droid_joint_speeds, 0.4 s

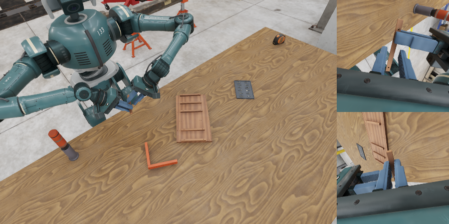R joints 97 47 -104 127 -109 37 -65, 408 -20 177, 30 64 -71, -30 -64 -71, 9. L joints 95 38 -100 103 -48 58 25, 389 13 186, -30 -64 -71, -30 -64 70, 24. Torso joints 338. Base. Camera 1018 -216 851, -54 36 -76, 62 78 -7

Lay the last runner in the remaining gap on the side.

[0.00, 0.00, 0.00, 0.00, 0.00, 0.00, 0.00, 1.00, -0.03, -0.05, -0.02, 0.00, -0.04, -0.06, 0.02, 0.79, 0.000, 0.000, 0.000, 0.000]
